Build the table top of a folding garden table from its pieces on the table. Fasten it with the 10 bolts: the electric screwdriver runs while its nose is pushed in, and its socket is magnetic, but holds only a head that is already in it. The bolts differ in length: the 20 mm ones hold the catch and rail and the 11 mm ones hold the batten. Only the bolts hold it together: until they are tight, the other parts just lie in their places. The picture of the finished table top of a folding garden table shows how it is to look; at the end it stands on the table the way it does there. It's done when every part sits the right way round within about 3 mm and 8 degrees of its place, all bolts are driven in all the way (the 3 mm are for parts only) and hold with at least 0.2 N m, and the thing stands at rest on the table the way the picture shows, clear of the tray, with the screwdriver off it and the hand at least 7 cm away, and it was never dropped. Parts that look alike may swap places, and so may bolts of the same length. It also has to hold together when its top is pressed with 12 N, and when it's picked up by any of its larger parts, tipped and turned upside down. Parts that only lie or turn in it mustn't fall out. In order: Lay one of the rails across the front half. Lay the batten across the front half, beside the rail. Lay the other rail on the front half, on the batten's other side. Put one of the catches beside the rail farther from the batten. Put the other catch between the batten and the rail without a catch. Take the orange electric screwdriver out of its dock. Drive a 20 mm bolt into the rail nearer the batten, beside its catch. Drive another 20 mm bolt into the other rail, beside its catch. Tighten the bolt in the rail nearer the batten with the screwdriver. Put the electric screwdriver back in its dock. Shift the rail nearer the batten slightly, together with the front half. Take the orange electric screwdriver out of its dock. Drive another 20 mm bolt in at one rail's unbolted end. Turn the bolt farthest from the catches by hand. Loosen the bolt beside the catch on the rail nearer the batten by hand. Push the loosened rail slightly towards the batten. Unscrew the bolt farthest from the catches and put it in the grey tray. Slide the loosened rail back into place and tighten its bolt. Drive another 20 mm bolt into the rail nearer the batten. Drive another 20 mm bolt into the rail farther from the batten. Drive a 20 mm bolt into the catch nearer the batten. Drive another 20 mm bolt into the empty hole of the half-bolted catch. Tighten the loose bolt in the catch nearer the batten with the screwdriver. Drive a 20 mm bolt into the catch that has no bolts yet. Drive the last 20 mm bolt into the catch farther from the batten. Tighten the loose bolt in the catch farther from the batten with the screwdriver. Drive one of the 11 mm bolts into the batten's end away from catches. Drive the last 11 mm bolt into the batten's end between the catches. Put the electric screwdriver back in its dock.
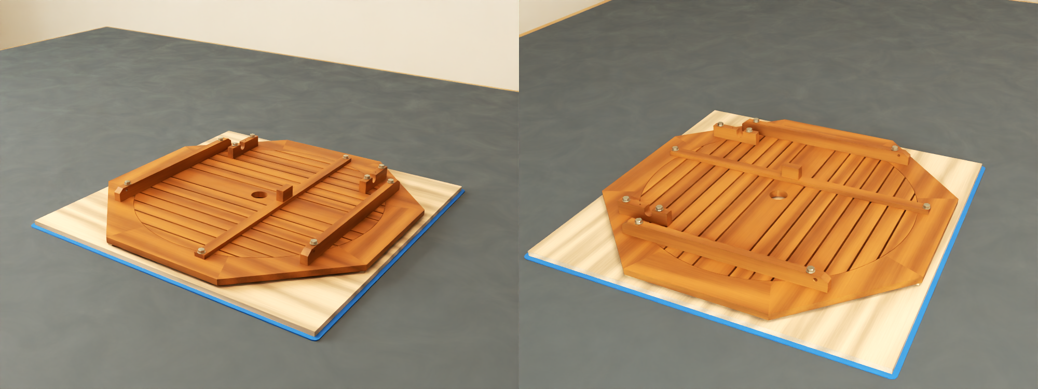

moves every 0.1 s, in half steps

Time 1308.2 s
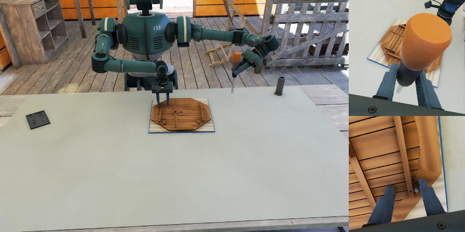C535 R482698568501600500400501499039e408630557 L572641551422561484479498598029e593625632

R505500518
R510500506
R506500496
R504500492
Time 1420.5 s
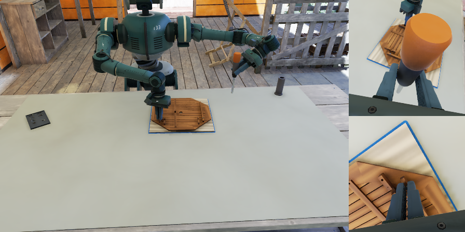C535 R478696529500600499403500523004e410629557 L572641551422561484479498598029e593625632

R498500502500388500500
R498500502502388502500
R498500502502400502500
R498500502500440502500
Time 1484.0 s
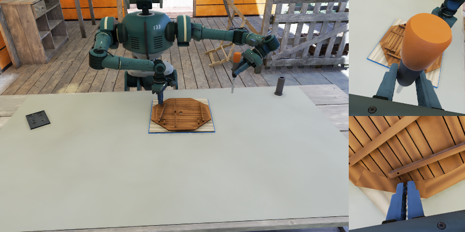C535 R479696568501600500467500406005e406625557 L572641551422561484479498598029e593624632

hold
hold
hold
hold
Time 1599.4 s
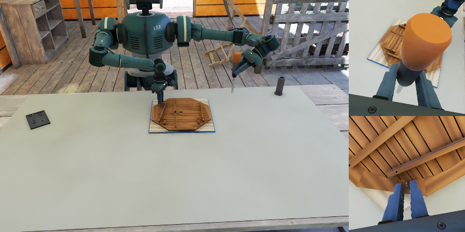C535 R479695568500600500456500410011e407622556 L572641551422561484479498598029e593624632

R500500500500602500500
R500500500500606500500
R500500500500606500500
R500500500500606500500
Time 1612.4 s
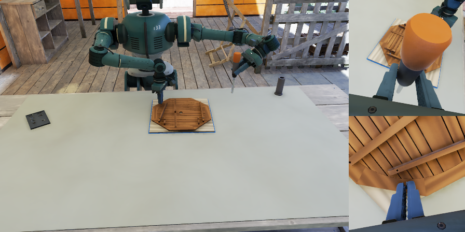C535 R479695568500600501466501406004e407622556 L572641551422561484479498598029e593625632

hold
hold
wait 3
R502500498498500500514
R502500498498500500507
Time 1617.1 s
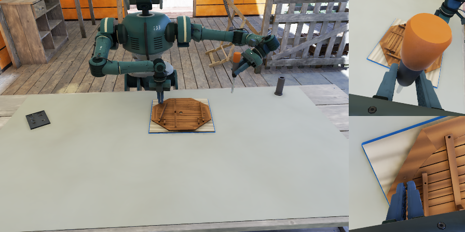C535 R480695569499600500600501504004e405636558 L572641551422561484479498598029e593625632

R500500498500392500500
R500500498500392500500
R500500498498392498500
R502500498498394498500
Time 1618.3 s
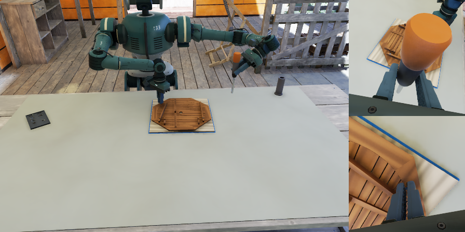C535 R478695569500600499422500563004e406626557 L571641551422561484479498598029e593625632

R502500502500394500500
R502500502500392500500
R502500502502392498500
R502502500502394500500
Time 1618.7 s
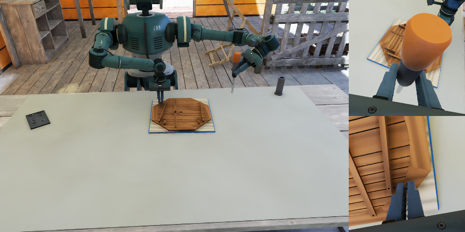C535 R479695568500600500401500488004e407624557 L572641551422561484479498598029e593625632

R502500500500394500500
R500500500500392500500
R500500500500392500500
R500500500500394500500
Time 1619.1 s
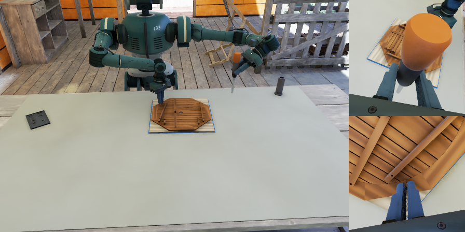C535 R479695568500600500440500420004e407622556 L572641551422561484479498598029e593625632

R500502500500414500500
R500502500500456500500
R500502500500488500500
hold
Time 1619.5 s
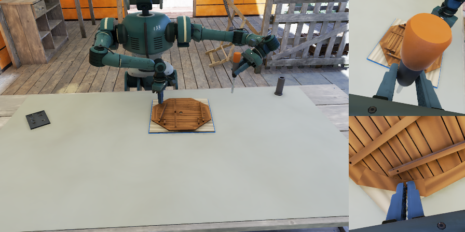C535 R479695568500600500466500406004e407622556 L572641551422561484479498598029e593625632

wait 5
R500502500500500500514
R500502500500500500507
hold
R500500500
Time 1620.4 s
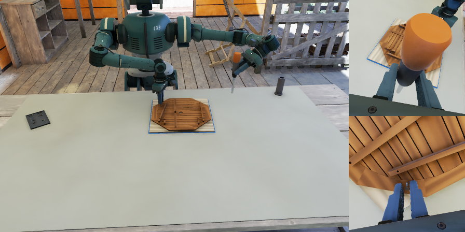C535 R479695568500600500467500406011e408622556 L572641551422561484479498598029e593625632

R500498500500526500500
R500498500500568500500
R500500500500596500500
R498500500500606500500
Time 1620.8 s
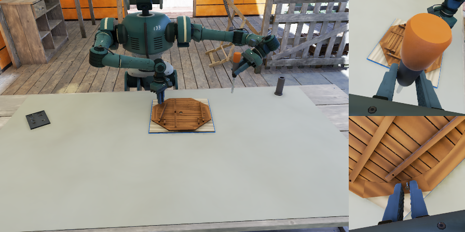C535 R479695568500600500430500428011e407623556 L572641551422561484479498598029e593625632

R498500500500608500500e498500500
R500500500500606500500
R500500500498606500500
R500500500498608500500
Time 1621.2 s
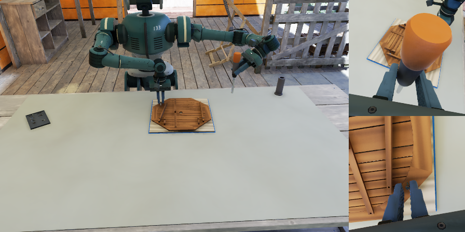C535 R479695568500600499400500501011e407623556 L572641551422561484479498598029e593625632

R500500502500606500500
R500500500500606500500
R498500500500608500500
R498500500500608498500
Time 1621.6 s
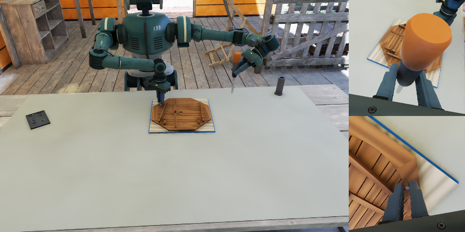C535 R478695569499600499431500573011e406625557 L572641551422561484479498598029e593625632

R500500500500606498500
R502500500500606500500
R502500500500606500500
R500500502500606500500
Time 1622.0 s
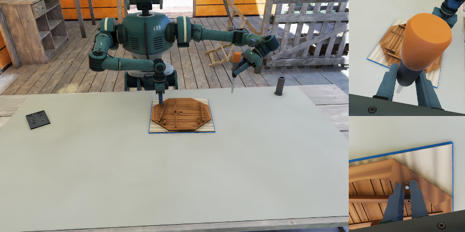C535 R479695569500600499505501600011e406628557 L572641551422561484479498598029e593625632

R498500502500608500500
R498498500500608500500
R500498500500606500500
R500500500500606500500
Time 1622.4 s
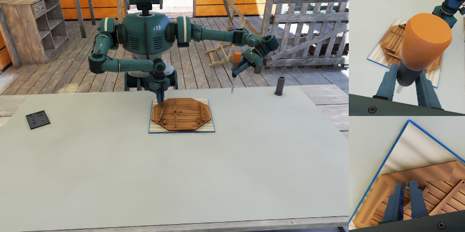C535 R479695569500600500575500566011e405631557 L572641551422561484479498598029e593625632

R500500500500606502500
R500500498500608500500
R500500500500608500500
R500500500500606500500
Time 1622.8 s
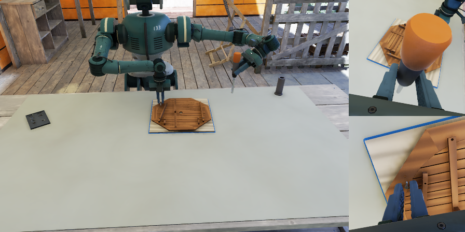C535 R480695569500600500600501491011e405635558 L572641551422561484479498598029e593625632

R500500500500606500500
R500502500500606500500
R500500500500584500500
R498500500500540500500
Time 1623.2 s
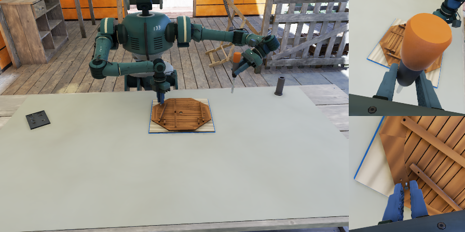C535 R480695568500600500568500426011e405639559 L572641551422561484479498598029e593625632

R500500500500510500488
hold
R500500502
hold
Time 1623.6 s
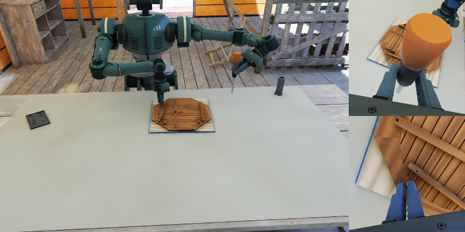C535 R480695568500600500564500423004e405639559 L572641551422561484479498598029e593625632

R500500500500476500500
R500500500500432500500
R500500500500402500500
R500500500500394500500
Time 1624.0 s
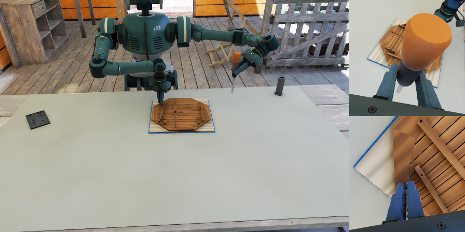C535 R480695569500600500591500458004e405637559 L572641551422561484479498598029e593625632

R500500500500394500500
R500500500500394500500
R500500500500394500500
R500500500500394500500
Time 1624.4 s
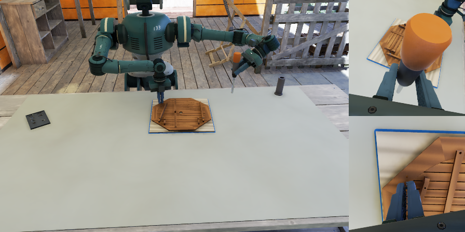C535 R480695569499600501594500535004e405633558 L572641551422561484479498598029e593625632

R500500500498392500500
R500500500498392500500
R500500500500394500500
R500500500500394500500
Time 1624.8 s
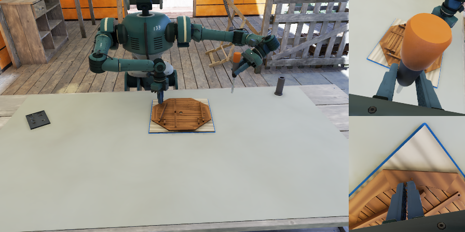C535 R479695569499600500539501592004e406630557 L572641551422561484479498598029e593625632

R500500500500392500500
R500500498500392500500
R500500498500394500500
R500500498500394500500
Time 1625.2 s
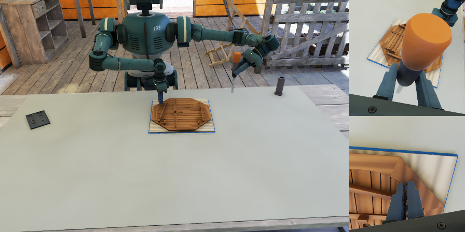C535 R478695569499600500461500592004e406627557 L572641551422561484479498598029e593625632

R500500500500394500500
R500500500500394498500
R500500500500392498500
R500500500500392500500
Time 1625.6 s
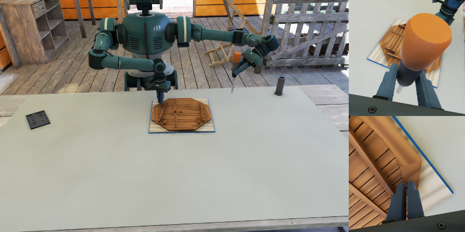C535 R478695569500600500406500535004e406625557 L572641551422561484479498598029e593625632

R502500500500394500500
R502500500500394500500
R500500500500392498500
R500500500500392498500
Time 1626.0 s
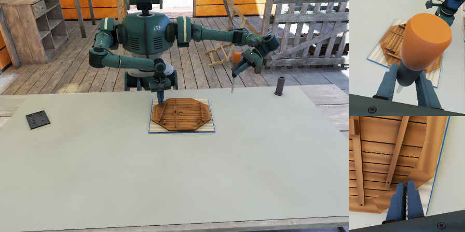C535 R479695568500600500410500457004e407623556 L572641551422561484479498598029e593625632

R500500500500394500500
R500500500500394500500
R500500498500418500500
R500500498500460500500
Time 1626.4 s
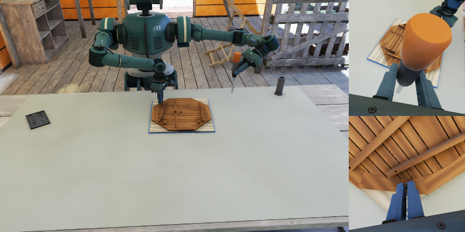C535 R479695568500600501462501408004e407622556 L572641551422561484479498598029e593625632

hold
hold
hold
hold
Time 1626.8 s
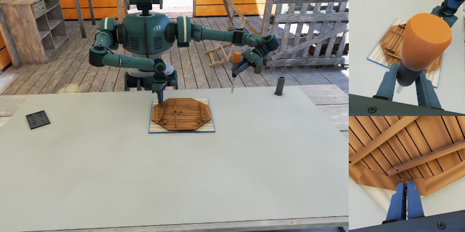C535 R479695568500600501466501406004e407622556 L572641551422561484479498598029e593625632

hold
hold
R500500500498500500514
R500500500498500500507
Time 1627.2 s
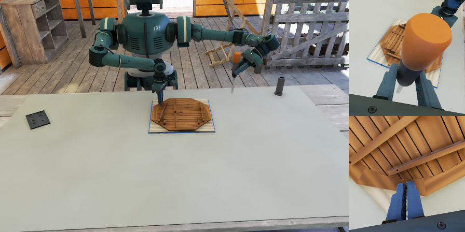C535 R479695568500600500466500406008e407622556 L572641551422561484479498598029e593625632

hold
hold
R500500500500504498500
R500500500500540498500e500496500
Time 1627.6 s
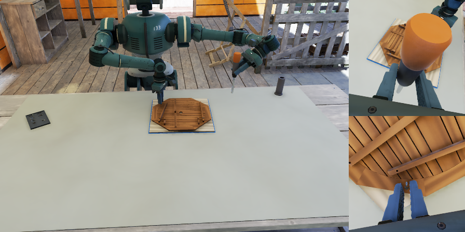C535 R479695568501600500465500406011e407622556 L572641551422561484479498598029e593625632

R500500500500582500500
R500500502500602500500
R500500502500606500500
R500500500500606500500
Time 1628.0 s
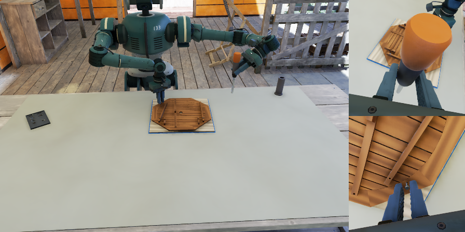C535 R479695568500600499413500450011e407622556 L572641551422561484479498598029e593625632

R500500500500608500500
R498500500500608500500
R498500500500606500500
R500500500500606500500
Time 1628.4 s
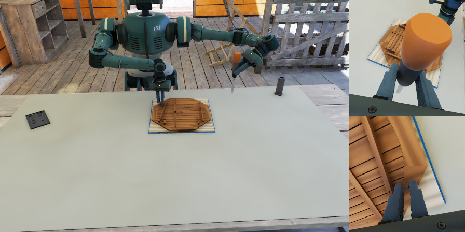C535 R478695568500600499404500528011e406624557 L572641551422561484479498598029e593625632

R500500500500608500500
R500500500500608498500
R500500500500606498500
R500500502500606500500
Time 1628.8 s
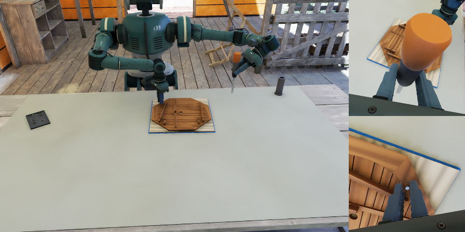C535 R478695569500600499454501589011e406626557 L572641551422561484479498598029e593625632

R500500500500606500500
R500500500500606500500
R500500500500608500500
R500500500500608500500
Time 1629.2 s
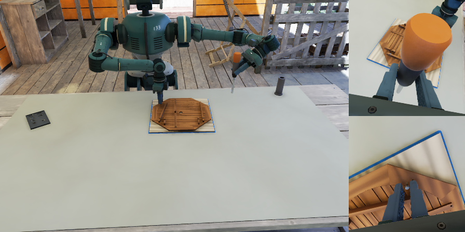C535 R479695569500600500532500595011e405629557 L572641551422561484479498598029e593625632

R500500500500606500500
R500500502500606500500
R500500502500606502500
R500500500500606502500
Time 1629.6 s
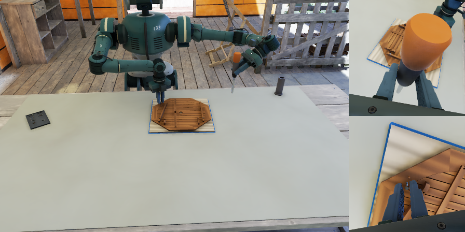C535 R479695569499600500591501542011e405632558 L572641551422561484479498598029e593625632

R500500498500608500500
R500500500500608500500
R500500500500606500500
R500500500500606500500
